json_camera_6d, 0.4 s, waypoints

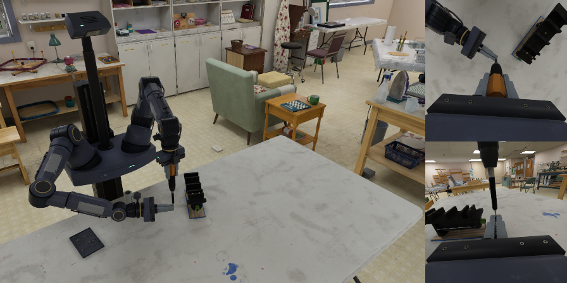R -184 295 1404, 98 -3 20, 19 49 -85, 2. L -171 137 1315, -2 87 50, 76 -31 57, 28. Base. Camera 1081, 1 -87 -50
{"right": {"position": [-0.184, 0.295, 1.404], "rotation": [0.070, -0.869, -0.489, 0.192, 0.493, -0.849], "gripper": 0.002}, "left": {"position": [-0.171, 0.137, 1.315], "rotation": [-0.650, -0.389, 0.653, 0.759, -0.312, 0.571], "gripper": 0.028}, "base": [0.000, 0.000, 0.000]}

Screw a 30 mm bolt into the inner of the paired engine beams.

{"right": {"position": [-0.184, 0.294, 1.404], "rotation": [0.073, -0.871, -0.486, 0.193, 0.490, -0.850], "gripper": 0.000}, "left": {"position": [-0.172, 0.138, 1.316], "rotation": [-0.999, -0.035, 0.030, 0.043, -0.490, 0.871], "gripper": 0.000}, "base": [0.000, 0.000, 0.000]}
